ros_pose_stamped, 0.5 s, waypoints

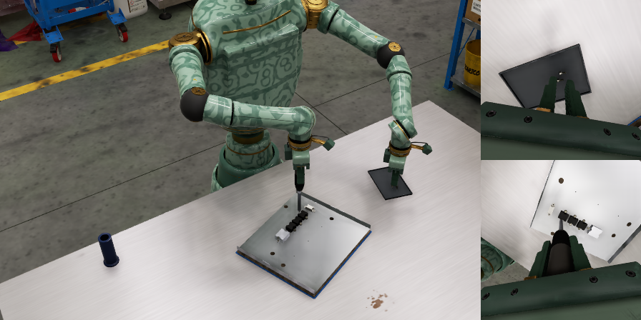R 508 -112 183, -1 2 -100, 86 -51 -1, 29. L 567 229 39, 0 0 -100, 64 -77 0, 15. Base. Camera 1606 -897 1380, -68 36 -64, 51 86 -5
right_pose: {position: {x: 0.5076, y: -0.1121, z: 0.1833}, orientation: {x: -0.869, y: -0.495, z: -0.001, w: 0.009}}
right_gripper: {position: 0.0294}
left_pose: {position: {x: 0.5667, y: 0.2295, z: 0.0386}, orientation: {x: 0.940, y: 0.342, z: 0.000, w: 0.002}}
left_gripper: {position: 0.0154}
base: {forward: 0.0000, left: 0.0000, turn_left: 0.000}

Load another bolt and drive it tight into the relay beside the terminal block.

right_pose: {position: {x: 0.5083, y: -0.1132, z: 0.1794}, orientation: {x: -0.869, y: -0.495, z: -0.002, w: 0.009}}
right_gripper: {position: 0.0003}
left_pose: {position: {x: 0.5664, y: 0.2294, z: 0.0388}, orientation: {x: 0.939, y: 0.343, z: -0.001, w: 0.002}}
base: {forward: 0.0000, left: 0.0001, turn_left: 0.000}
